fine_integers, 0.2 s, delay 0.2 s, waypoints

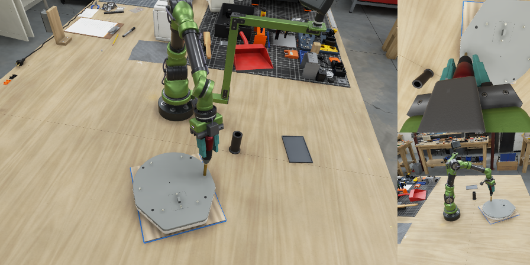R 386 201 184, 19 17 -97, 67 -74 0, 37. Camera 1027 251 896, -71 -10 -70, -18 98 5
38590,20118,18387,-28244,-10879,-3745,3711

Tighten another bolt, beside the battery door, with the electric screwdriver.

38503,20162,18287,-28137,-10933,-3686,2712
